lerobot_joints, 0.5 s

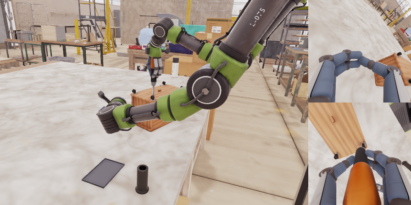R joints -12 22 91 -24 -81 -144, 638 -147 306, 1 0 -100, -89 46 -1, 19, tips 0 -17 144, 12 21 146, -12 18 146. L joints 7 18 50 99 -68 16, 699 131 190, 82 -40 -42, -17 -86 49, 0, tips 0 4 129, 12 -3 130, -12 -5 131. Torso joints 777. Base. Camera 69 776 565, 48 -80 -35, -85 -53 4
{"right_j1.pos": -12.1, "right_j2.pos": 22.3, "right_j3.pos": 91.4, "right_j4.pos": -24.5, "right_j5.pos": -81.1, "right_j6.pos": -144.1, "right_grip.pos": 15, "right_thumb_x.pos": 0.0, "right_thumb_y.pos": -17.0, "right_thumb_z.pos": 143.8, "right_index_x.pos": 11.5, "right_index_y.pos": 20.5, "right_index_z.pos": 146.4, "right_middle_x.pos": -11.5, "right_middle_y.pos": 17.8, "right_middle_z.pos": 146.2, "left_j1.pos": 7.4, "left_j2.pos": 17.7, "left_j3.pos": 50.2, "left_j4.pos": 98.8, "left_j5.pos": -67.9, "left_j6.pos": 16.4, "left_grip.pos": 0, "left_thumb_x.pos": 0.0, "left_thumb_y.pos": 4.4, "left_thumb_z.pos": 129.2, "left_index_x.pos": 11.5, "left_index_y.pos": -3.4, "left_index_z.pos": 130.1, "left_middle_x.pos": -11.5, "left_middle_y.pos": -4.6, "left_middle_z.pos": 130.8, "t1.pos": 776.6, "forward.pos": 0.0, "left.pos": 0.0, "turn_left.pos": 0.0}

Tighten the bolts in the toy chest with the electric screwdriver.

{"right_j1.pos": -12.1, "right_j2.pos": 23.8, "right_j3.pos": 95.7, "right_j4.pos": -24.2, "right_j5.pos": -86.5, "right_j6.pos": -146.5, "right_grip.pos": 4, "right_thumb_x.pos": 0.0, "right_thumb_y.pos": 1.8, "right_thumb_z.pos": 135.8, "right_index_x.pos": 11.5, "right_index_y.pos": 1.4, "right_index_z.pos": 139.5, "right_middle_x.pos": -11.5, "right_middle_y.pos": 1.2, "right_middle_z.pos": 139.6, "left_j1.pos": 7.4, "left_j2.pos": 17.4, "left_j3.pos": 50.9, "left_j4.pos": 98.6, "left_j5.pos": -67.8, "left_j6.pos": 16.8, "left_grip.pos": 0, "left_thumb_x.pos": 0.0, "left_thumb_y.pos": 4.4, "left_thumb_z.pos": 129.3, "left_index_x.pos": 11.5, "left_index_y.pos": -2.1, "left_index_z.pos": 129.1, "left_middle_x.pos": -11.5, "left_middle_y.pos": -3.1, "left_middle_z.pos": 130.7, "t1.pos": 775.8, "forward.pos": 0.2, "left.pos": -0.1, "turn_left.pos": 0.0}
